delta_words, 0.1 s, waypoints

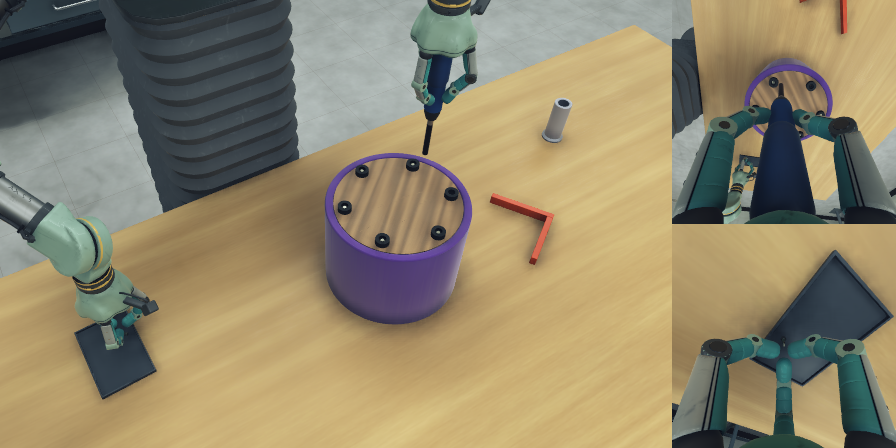R -378 953 572, 0 100 0, -77 0 -64, 11, tips 0 -14 133, 12 7 133, -12 7 132. L 158 602 789, 0 100 -1, 97 0 -25, 21, tips 0 18 147, 20 -13 147, -12 -6 146. Base. Camera 973, 0 76 65, 100 0 0

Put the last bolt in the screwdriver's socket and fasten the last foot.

R left 2 down 16 away 2 ccw 1t500500500i500500500m501500500 L right 0 close 14t500475485i469521477m528515478 B500500500
